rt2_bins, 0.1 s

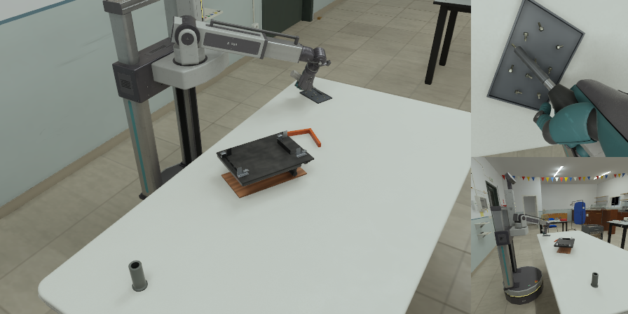R 398 443 50, -75 45 -48, 25 -48 -84, 0, tips 36 65 102, 19 31 73, 6 29 74, -8 26 70, -20 27 69. Base. Camera 1379 -1503 1103, -49 66 -57, 82 56 -4

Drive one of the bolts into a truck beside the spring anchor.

0 129 128 128 128 128 128 255 128 128 128 128 128 128 128 128 128 128 128 128 128 128 128 128 128 128
